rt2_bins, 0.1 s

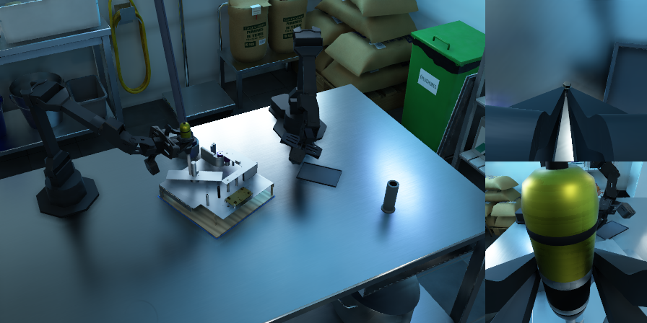R 235 -64 240, -17 94 -29, 98 18 0, 34. L 273 320 32, -26 -16 -95, 67 69 -29, 2. Camera 1635 -504 1308, -71 32 -63, 42 91 -1

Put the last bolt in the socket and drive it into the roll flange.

0 128 128 128 128 128 128 142 121 122 129 126 142 148 255
